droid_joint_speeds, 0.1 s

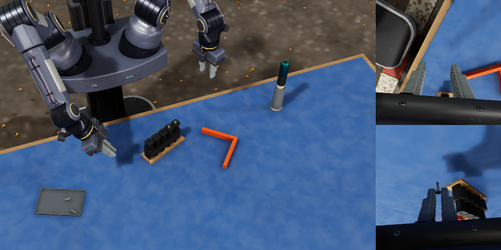R joints -4 40 -6 93 23 38 88, 548 -105 101, 18 50 -85, -95 30 -2, 8. L joints -49 17 -67 113 -4 54 101, 371 300 172, 0 0 -100, 91 41 0, 38. Torso joints 458. Base. Camera 1579 -242 1469, -59 23 -77, 35 94 1

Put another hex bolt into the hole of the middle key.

[0.89, 0.00, 1.20, 0.65, 1.13, -0.65, -1.14, 1.00, 0.00, 0.00, 0.00, 0.00, 0.00, 0.00, 0.00, 0.66, 0.000, 0.000, 0.000, 0.00]
